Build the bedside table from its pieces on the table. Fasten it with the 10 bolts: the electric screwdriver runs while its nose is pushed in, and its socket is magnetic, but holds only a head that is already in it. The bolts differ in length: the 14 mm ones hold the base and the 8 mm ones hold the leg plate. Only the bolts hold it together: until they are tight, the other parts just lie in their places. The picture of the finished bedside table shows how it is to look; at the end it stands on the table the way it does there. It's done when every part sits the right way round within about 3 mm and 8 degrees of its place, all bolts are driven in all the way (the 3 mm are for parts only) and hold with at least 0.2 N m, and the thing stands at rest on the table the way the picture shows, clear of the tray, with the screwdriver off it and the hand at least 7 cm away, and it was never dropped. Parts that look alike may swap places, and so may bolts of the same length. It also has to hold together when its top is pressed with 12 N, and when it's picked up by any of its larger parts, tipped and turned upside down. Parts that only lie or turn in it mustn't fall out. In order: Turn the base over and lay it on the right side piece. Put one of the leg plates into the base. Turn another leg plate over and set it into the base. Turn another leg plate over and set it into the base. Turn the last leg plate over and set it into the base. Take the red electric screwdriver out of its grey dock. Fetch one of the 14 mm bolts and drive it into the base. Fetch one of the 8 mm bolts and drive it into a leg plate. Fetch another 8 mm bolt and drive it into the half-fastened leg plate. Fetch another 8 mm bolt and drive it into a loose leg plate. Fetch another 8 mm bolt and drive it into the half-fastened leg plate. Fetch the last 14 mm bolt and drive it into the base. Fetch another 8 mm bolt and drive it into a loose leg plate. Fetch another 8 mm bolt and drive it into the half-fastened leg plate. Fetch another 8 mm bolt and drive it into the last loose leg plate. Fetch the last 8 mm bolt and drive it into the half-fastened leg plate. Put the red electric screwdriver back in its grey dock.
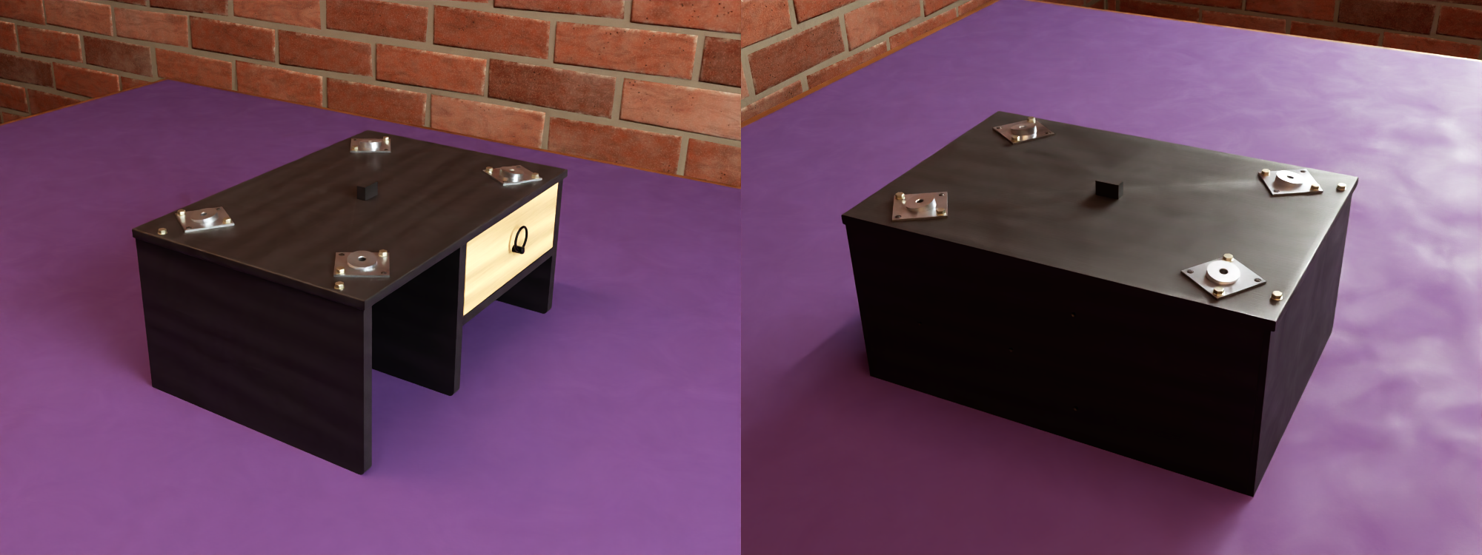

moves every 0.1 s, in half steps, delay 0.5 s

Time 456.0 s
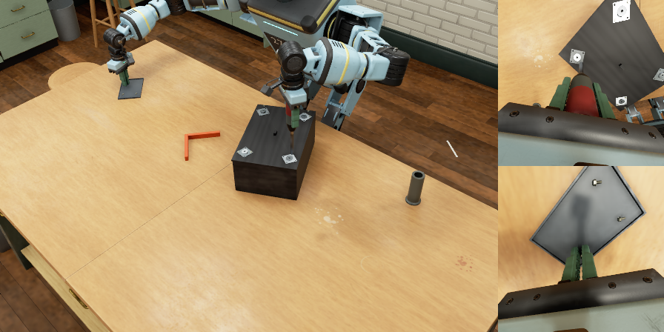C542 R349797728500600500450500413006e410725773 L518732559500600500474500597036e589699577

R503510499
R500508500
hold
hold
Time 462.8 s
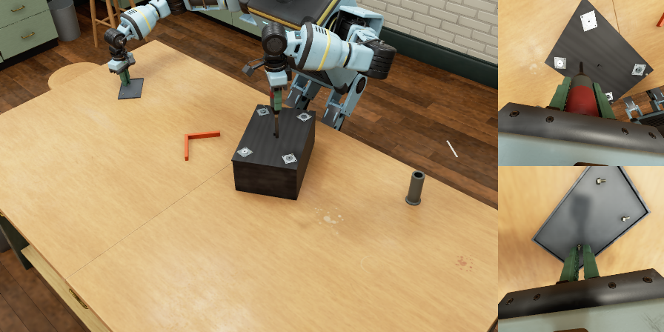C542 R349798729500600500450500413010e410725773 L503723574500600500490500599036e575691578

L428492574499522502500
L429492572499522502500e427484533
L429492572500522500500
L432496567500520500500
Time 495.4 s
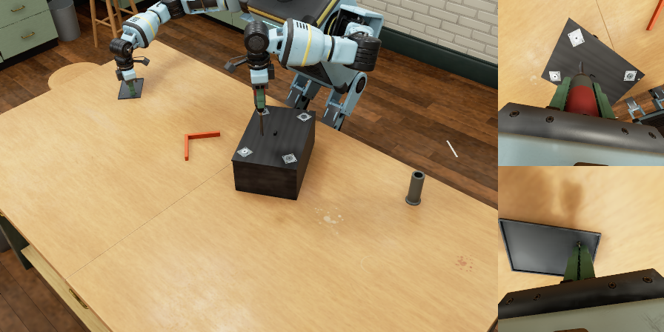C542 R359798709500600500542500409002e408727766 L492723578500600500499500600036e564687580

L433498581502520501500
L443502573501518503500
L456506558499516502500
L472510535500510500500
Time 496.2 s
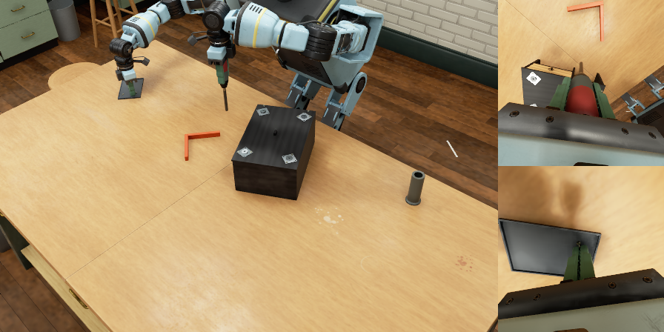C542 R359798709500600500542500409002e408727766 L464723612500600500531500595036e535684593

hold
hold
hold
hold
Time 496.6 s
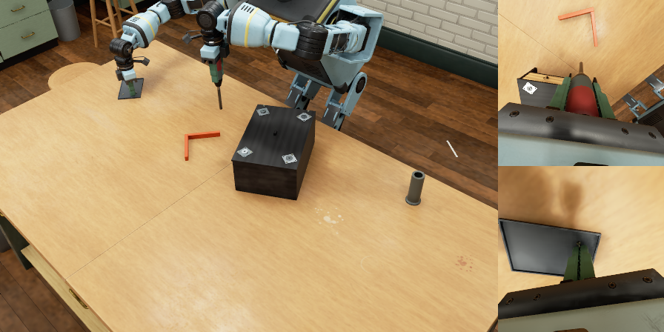C542 R359798709500600500542500409002e408727766 L460726616500600499534501594036e533685594

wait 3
R500500500
R500494500
R504484498
R511470490498504496500
R525462478493508491500
R545462459488516486500
R560466445485522482500
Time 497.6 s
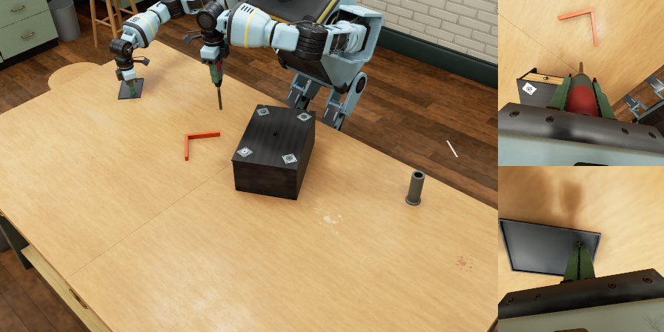C542 R359798709500600500542500409002e408727766 L460726616500600499534501594036e533685594

R573474436483524478500
R580480429483526474500
R582486425484526472500
R581490422484526472500
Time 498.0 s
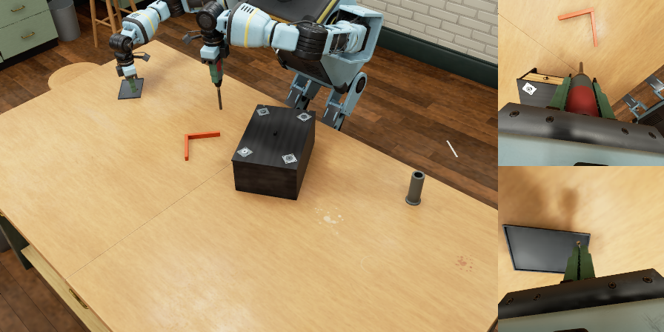C542 R365790703506600494535493407002e408725767 L460726616500600499534501594036e533685594

R580494424484526472500e498508487
R582496428487524471500
R583496426488524470500
R582500428488524470500
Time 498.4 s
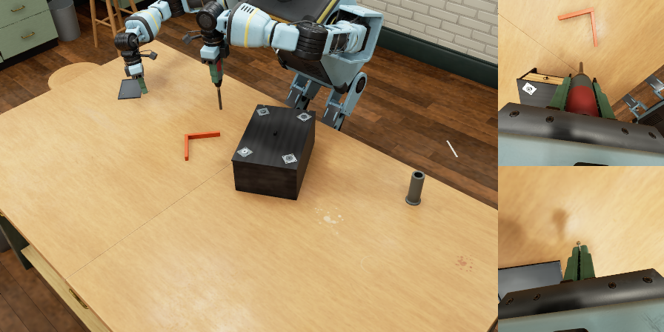C542 R382786688521596480514477404002e408726766 L460726616500600499534501594036e533685594

R580500429489524468500
R578498428489522468500
R578498428490520466500e499522469
R578496428493520465500 Le503494502
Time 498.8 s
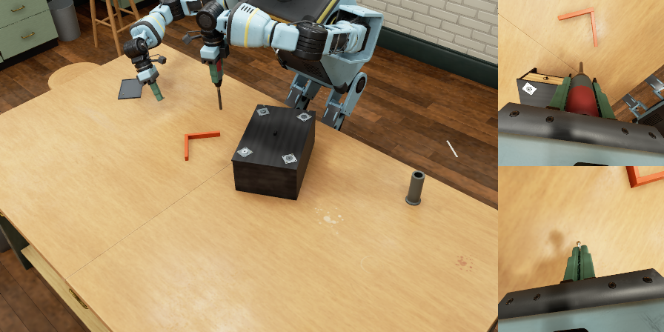C542 R400784672536587465489467406002e408729762 L460726616500600499534501594036e533685594

R579492426493518465500
R582490425493518465500
R581490427494516464500
R577488429494516464500
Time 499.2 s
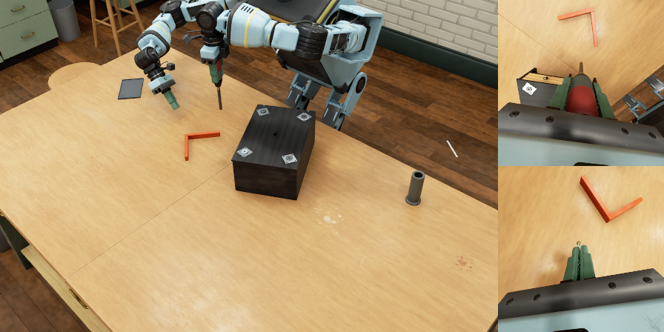C542 R418784655549573452465466413002e408735757 L460726616500600499534501594036e532685594

R574484430494514464500
R573478432496512463500
R568470433496512463500
R561462436497510466500e519524453
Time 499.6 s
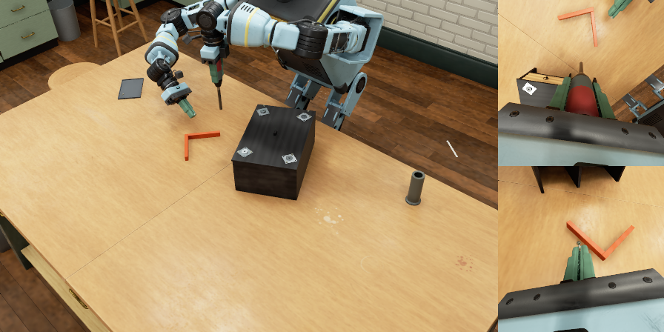C542 R436782639559556442445475420002e409742747 L460726616500600499534501594036e533684595

R549460452497506473500
R534462469498504480500
R517472487
R507482497499502497500
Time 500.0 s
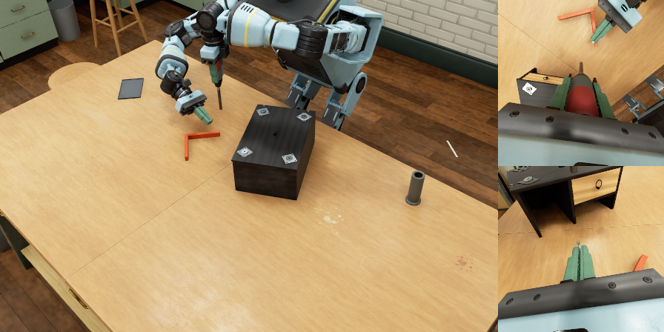C542 R451777624566536434433490427002e413750737 L460726616500600499534501594036e533684595

hold
hold
R500500500
hold
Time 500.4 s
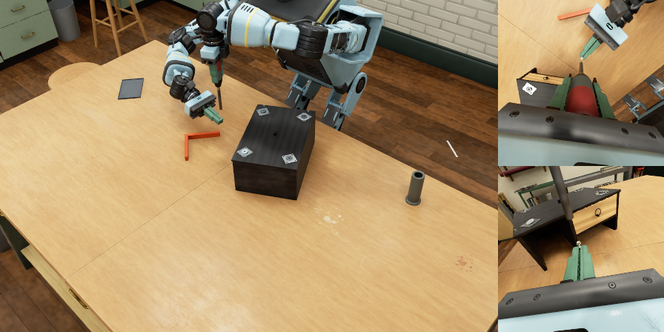C542 R459769616568525431429500429002e415752731 L460726616500600499534501594036e533684595

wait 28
L500502500
L500510500
L498520499
L498524499
L498524499
L500518500
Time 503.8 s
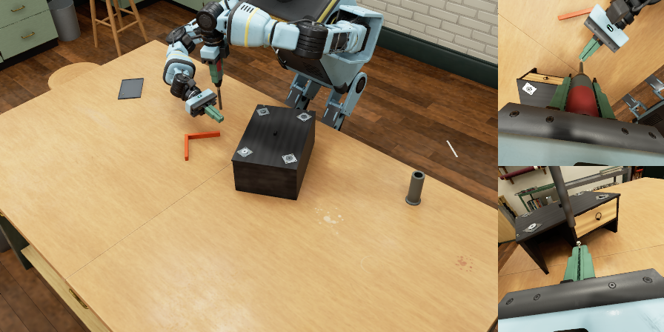C542 R460769616568524431429500430002e415752731 L460726616500600499534501594036e533684595

R500498500 L500512500
hold
L500502500500488500500
L502502501500468500500
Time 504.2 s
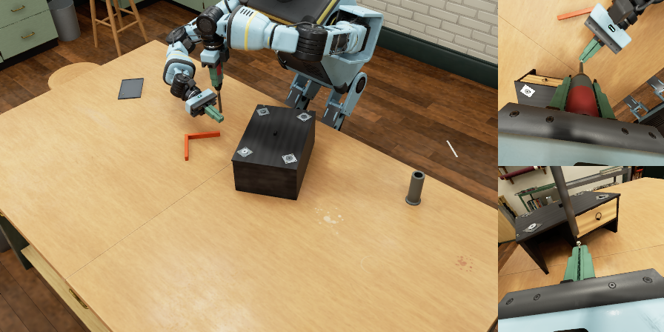C542 R460769616568524431429500430002e415752731 L460731616500600499534500594036e533687593

L502500501500450500500
R500496500498500499500 L501500503500438500500
L501500503500432500500
L499502502500430500500
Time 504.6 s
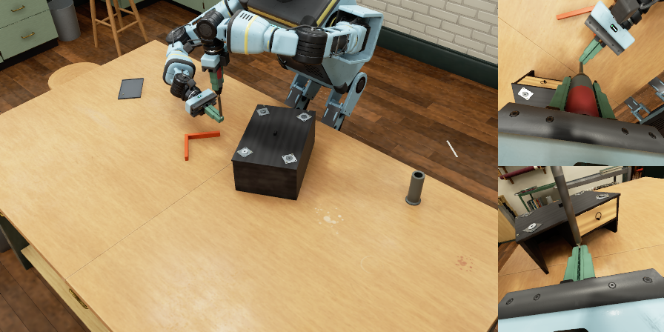C542 R460769616568525431429500430002e415751731 L460733616500600499533500594036e533688593

L499502502500432500500e503484507
L500500500500432500500
L499500502500430500500
L499498502498430499500
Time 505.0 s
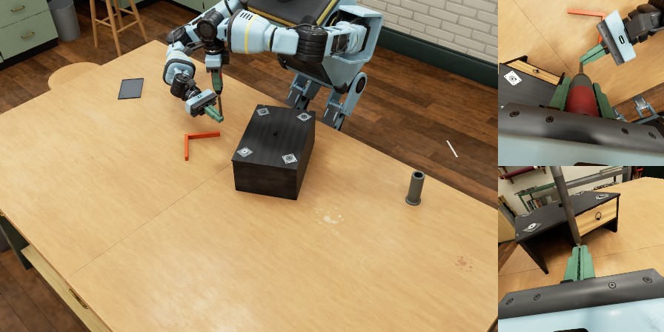C542 R460769616568524431429500430002e415752731 L460733616500600500493500600036e533686594

L499500502498432499500
L499500502500432500500
L499500502500432500500
L499500502500430500500
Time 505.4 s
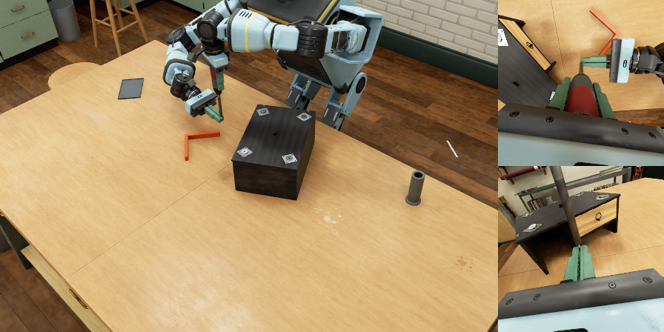C542 R460768616568524431429499430002e415752731 L460733616500600500443500582036e533683595

L499500502500432500500
L500500500500438500500e502482508
L500502500500450500500
L500502500500466500500
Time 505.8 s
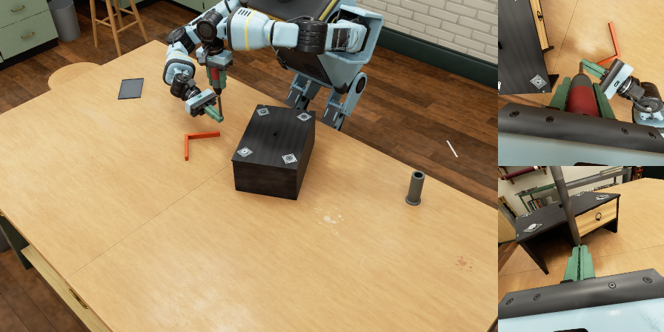C542 R460768616568524431429500430001e415752731 L460733617500600500410500543036e533681596

L499502502500482500500
L499500502500492500500
hold
L500502500
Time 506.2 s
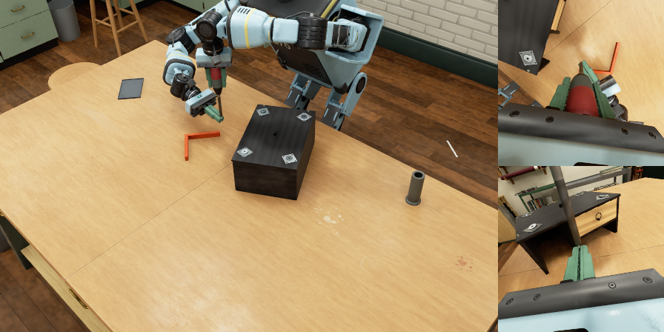C542 R459768616568524431429500430002e415752731 L459733617500600500400500495036e534678597

hold
hold
hold
hold
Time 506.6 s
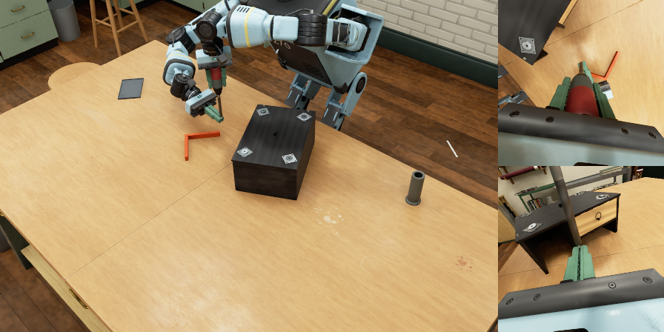C542 R459769616568524431429500430002e415752731 L459734617500600499402500482036e534677598

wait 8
R500498500498500499514
hold
hold
R502504501
hold
R498502503 L500492500
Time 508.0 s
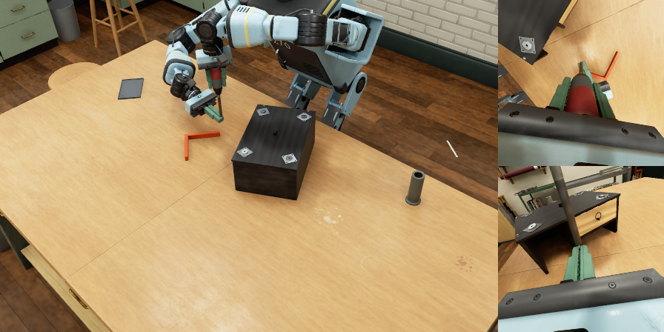C542 R459768616568524431429499430009e415752731 L459734617500600499402500483036e534677598

R493498508 L500486500
R483496518501500503503 L500476500
R471496529503498507500 L500466500
R456496543504496514496 L502460501500504500500
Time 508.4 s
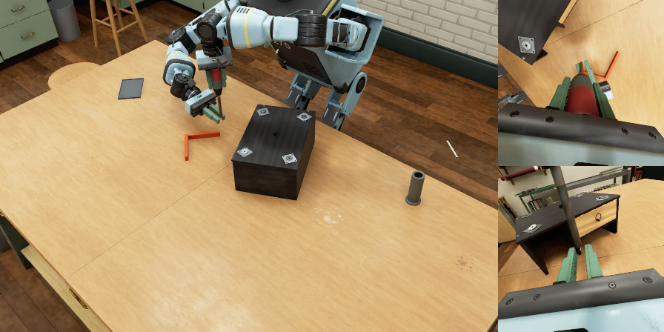C542 R460768616568524431429499430016e415752731 L459734617500600500402500483036e534678598

R442496554504496521500e477460547 L509460501500510500500
R432500560504494528500 L519470500500524500500
R427502561507492532500 L532480498500538500500
R424506562507490532500 L543490495500550500500
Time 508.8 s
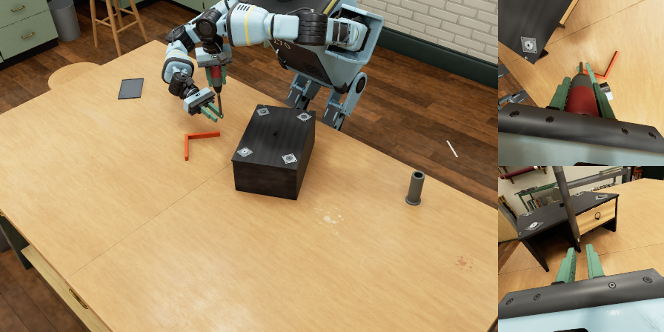C542 R456768620568526431429498429019e414750735 L459730617500600500401500483036e534676599

R423510564507490532500 L549496496500560500500
R422508565508490533500 L551498496500564500500
R422504565509488531500e494462534 L553498497500562500500
R420504564508486530500 L553498497500562500500
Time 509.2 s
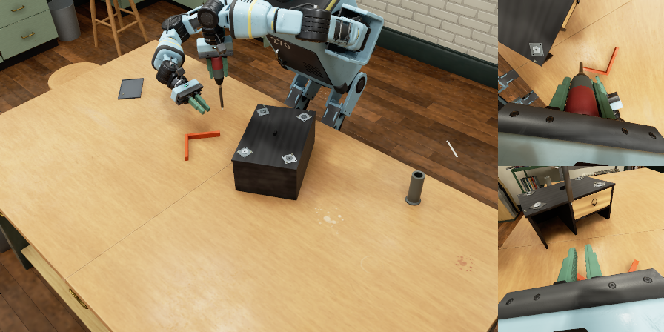C542 R441768632564541435434487426015e409742745 L463723617500600500400500500036e537674597

R418506563508486530500 L551498496500562500500
R418508563510486529500 L550498497499562497500
R417506562510486529500 L552498498499564497500e541510482
R419506561510486529500e496474514 L549502499500560500500
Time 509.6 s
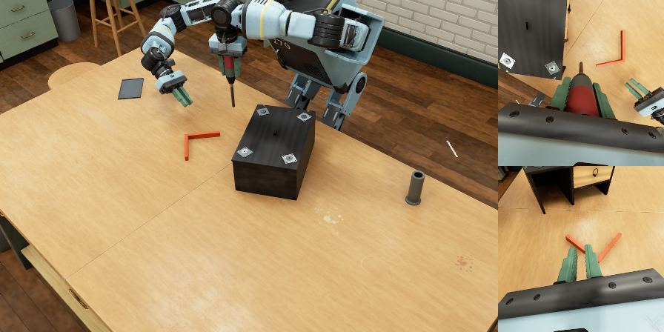C542 R424769647556560443444477420015e408734754 L475723616500600499411500546036e547676591

R419506566511484528500 L545504499500554500500
R419506566511482528500 L534510497501542498500
R419512566513482529500 L522520499501528498500
R419516566514482527500 L512522500500514500500
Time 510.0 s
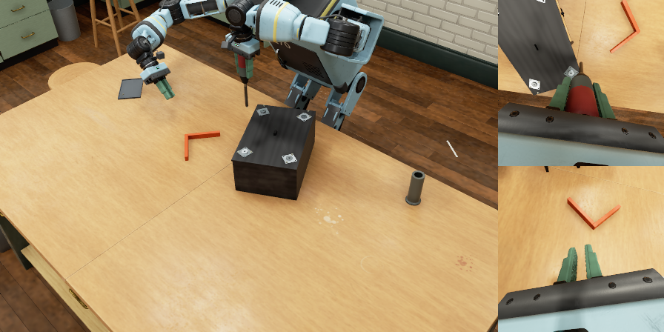C542 R406771661547575453459471413015e407729759 L486723615500600499443501582036e556679586

R417516565515482525500 L504518500
R417518565515482525500 L500512500
R418520563515482525500e499486495 L498508499
R418522563515480525500
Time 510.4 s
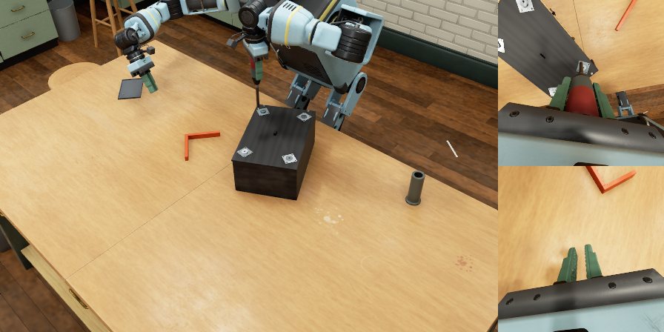C542 R388773675534587465477472407015e407725761 L494726615500600499472501596036e562683582

R419524561516480524500
R422530561517482522500
R426534558517482522500
R439540548515484518500
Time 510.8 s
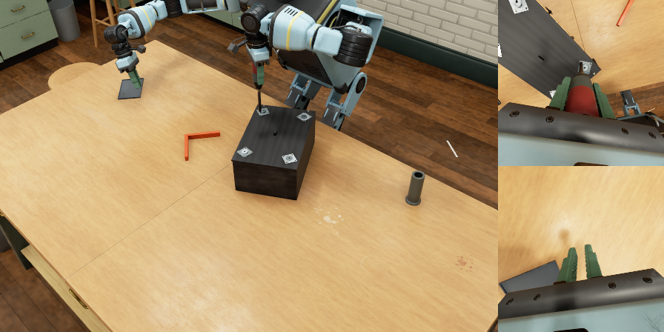C542 R369776690521596479495480402015e407723761 L494729614500600499474501597036e563685582

R457542533511488513500
R475536518508492510500
R490526506
R497512501
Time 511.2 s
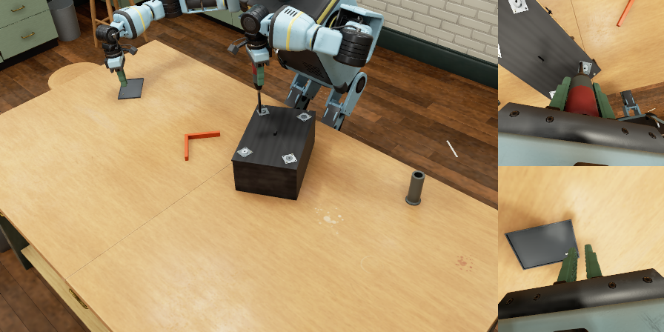C542 R352783704507600494512493401015e406723758 L494729614500600499474501597036e563685582

R499504502499500502500
hold
hold
hold
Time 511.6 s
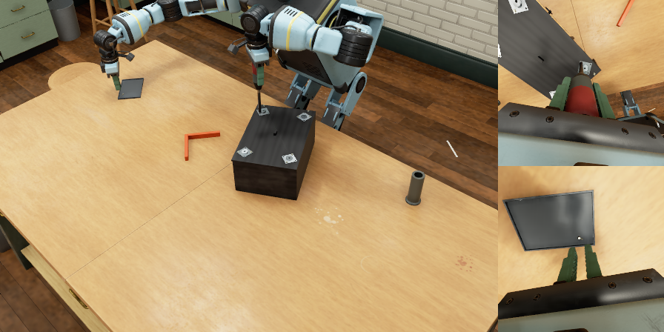C542 R346790709500600500519500402015e406725755 L494729614500600499474501597036e563685582

hold
hold
hold
hold
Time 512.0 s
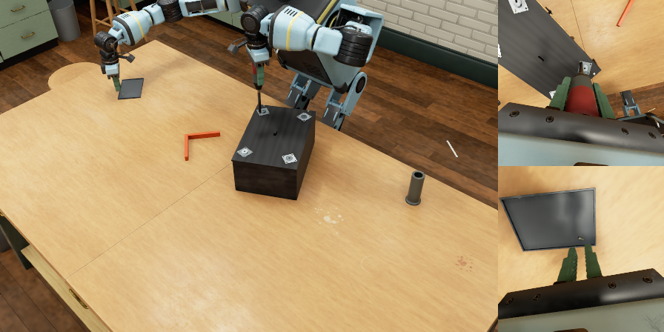C542 R346791709500600500519500402015e406726756 L494729614500600499474501597036e563685582

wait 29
R503504499500498500500
R507508500500494500500
R511514502500490500500 L502500501
R513518501500490500500
R513520501500490500500 L500502500
R509518501500490500500 L500504500
R504516500 L502506501
R502512501 L502506501
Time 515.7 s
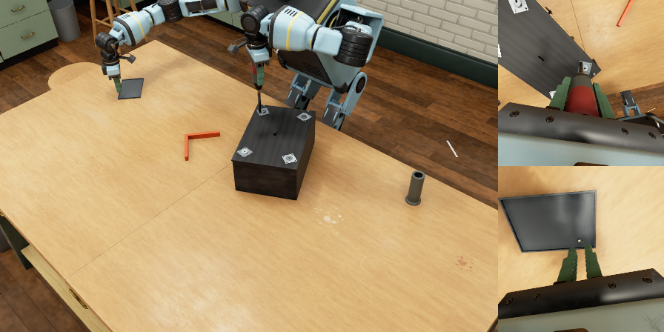C542 R347792709500600500523500403015e407726757 L494730614500600499474501597036e563685581

R500510500 L500506500
R500506500 L500506500
hold
R500500500500500500485 L500504500
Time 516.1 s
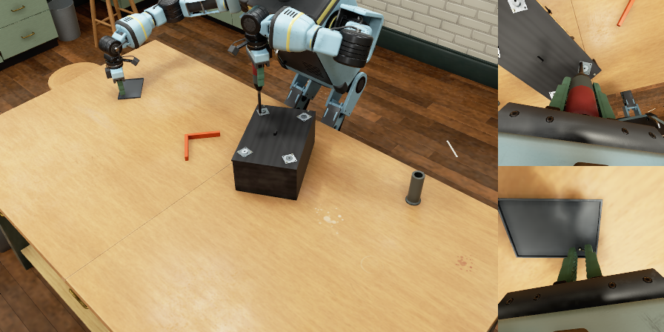C542 R349796709500600500529500404015e407728758 L494731614500600499474501597036e563685581

hold
hold
hold
hold
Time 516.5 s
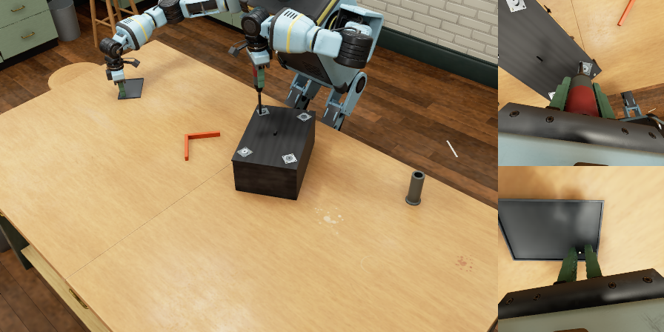C542 R349798709500600500529500404015e407728758 L495732615500600499474501597036e563686581

hold
hold
hold
R500498500
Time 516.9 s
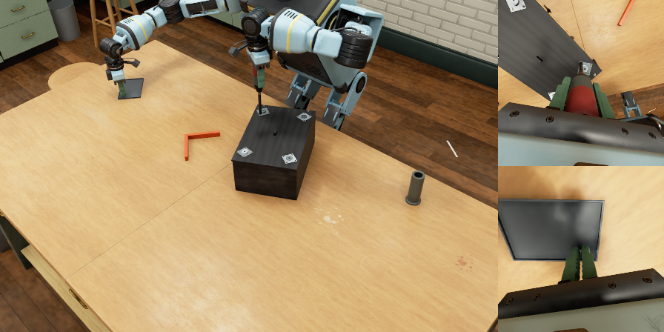C542 R349798709500600500529500404006e407728758 L495732615500600499474501597036e563686581

R504492500
R508488498
R514490496
R519496495
R515504498
R510510499
R504510500
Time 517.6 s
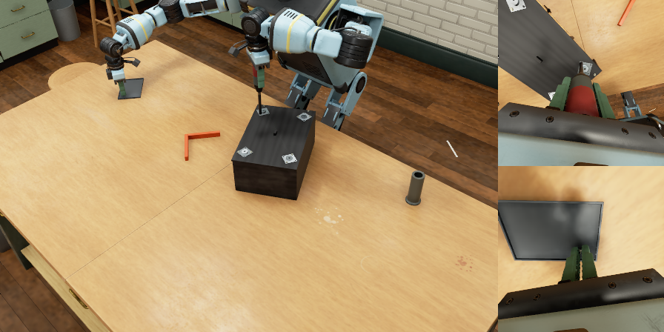C542 R350796709500600500529500404006e407728759 L495732615500600499474501597036e563686581

R500508500
hold
hold
hold
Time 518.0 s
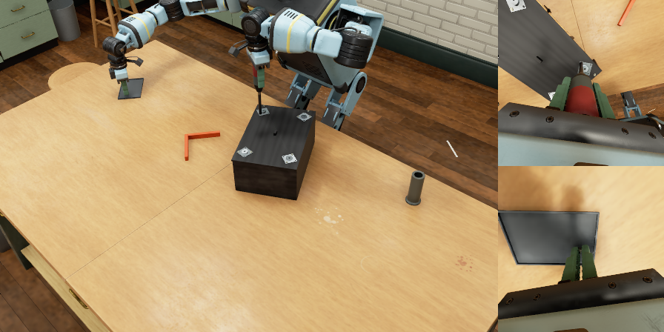C542 R353797708500600500529500404006e407728761 L495732615500600499474501597036e563686581

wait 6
R500500500500500500514
R500500500500500500504
hold
hold
L500506500
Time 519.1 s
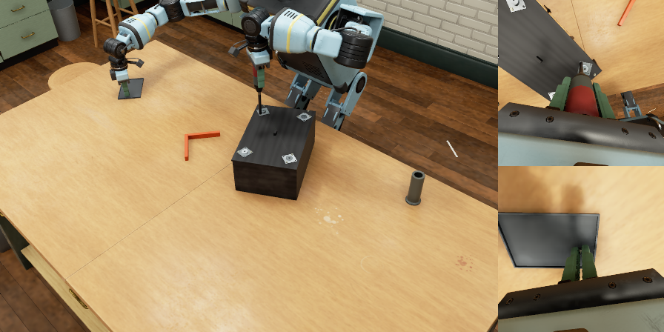C542 R353798708500600500529500404006e407728761 L495732615500600499474501597036e563686581

L500508500
L500510500
hold
L500508500
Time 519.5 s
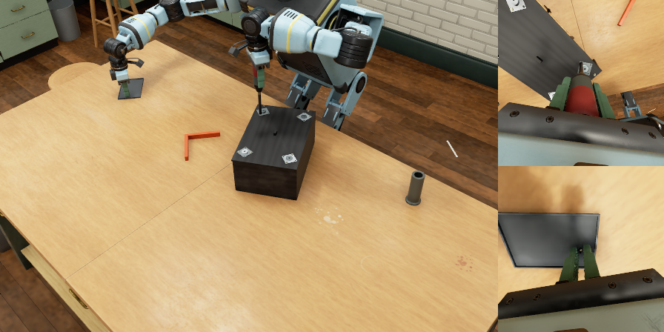C542 R353798708500600500529500404010e408728761 L495732615500600499474501597036e563686581

hold
L498508499
hold
hold
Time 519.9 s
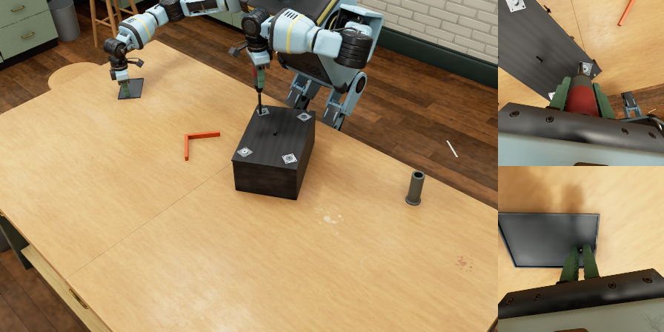C542 R353798708500600500529500404010e408728761 L495732615500600499474501597036e563686581

L501508498
hold
L498508499
L498510499
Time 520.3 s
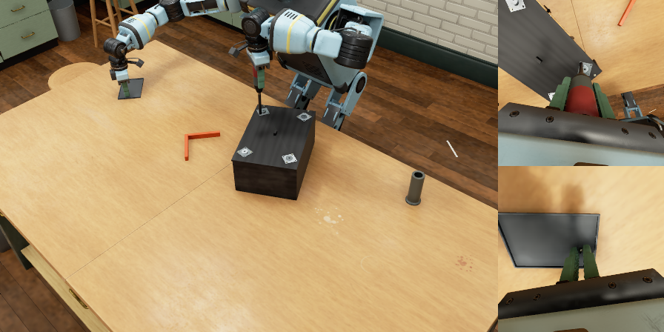C542 R353798708500600500529500404010e408728761 L494732615500600499474501597036e563686581

hold
hold
hold
hold
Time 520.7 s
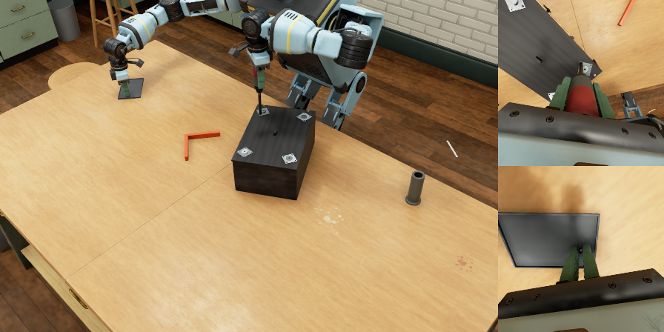C542 R353798708500600500529500404010e408728761 L495733615500600499474501597036e563686581

hold
hold
hold
L498508499
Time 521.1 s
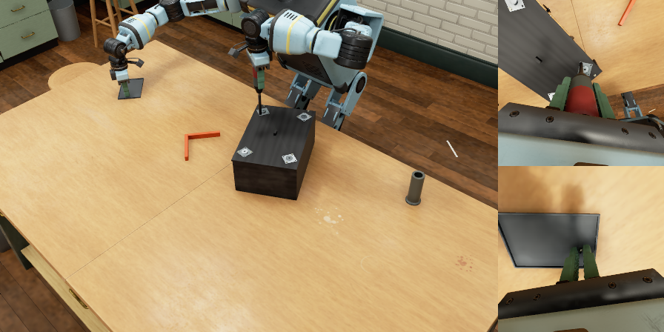C542 R353798708500600500529500404010e408728761 L494733615500600499474501597036e563686581

L498510499
hold
hold
hold
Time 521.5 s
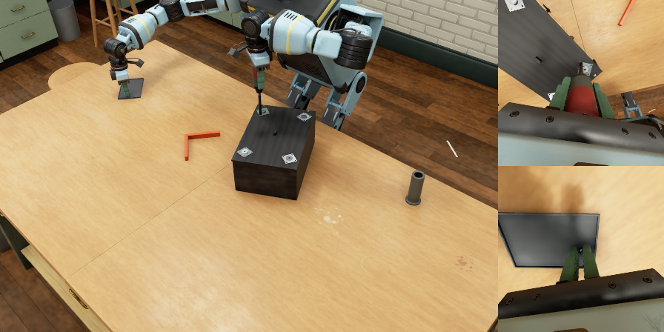C542 R353798708500600500529500404010e408728761 L494733615500600499474501597036e563686581

hold
L500506500
L500504500
L500500500
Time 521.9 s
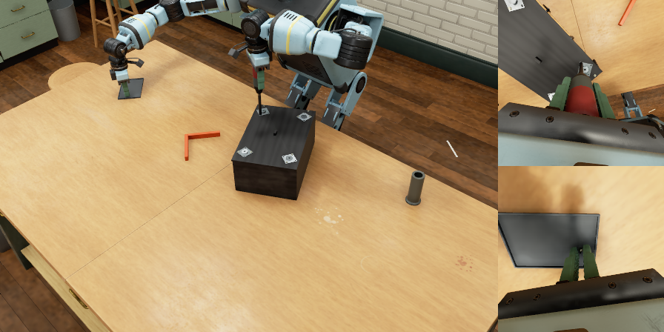C542 R353798708500600500529500404010e408728761 L494733615500600499474501597036e562686581

L498500499
L500500500
hold
L500502500
